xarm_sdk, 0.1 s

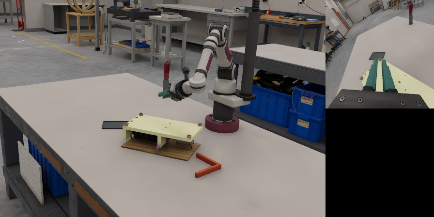R 378 5 224, 0 -91 -41, -87 21 -44, 11. Camera 1306 1280 699, -56 -77 -32, -81 58 4
arm.set_servo_cartesian([378.4, 5.0, 224.0, -133.0, -52.5, -143.7])
arm.set_gripper_position(121)

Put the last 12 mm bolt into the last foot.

arm.set_servo_cartesian([380.8, -22.8, 221.1, -138.0, -46.6, -146.4])
